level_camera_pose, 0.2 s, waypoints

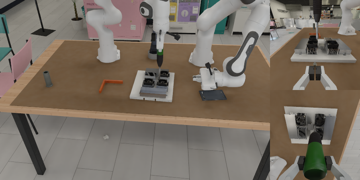R 128 642 1303, 1 100 0, -13 1 -99, 37. L 341 835 1263, -99 1 14, 14 1 99, 2. Camera 939, -2 59 81, 100 3 0
R532661576501600500487501401037 L585709566401501514514501599002

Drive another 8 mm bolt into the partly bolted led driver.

R532661576501600500487501401000 L585709566401501514514501599005
